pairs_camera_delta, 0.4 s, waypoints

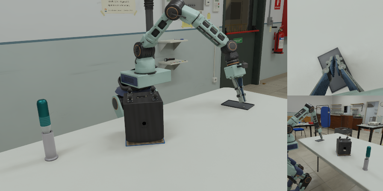R 522 16 1304, 24 97 -2, -82 19 -55, 5. Base. Camera 1216, -5 -96 -28

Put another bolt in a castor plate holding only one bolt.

position x=-130 y=-31 z=-69 rotation rx=-9.2 ry=+14.0 rz=+6.6 grip=-5
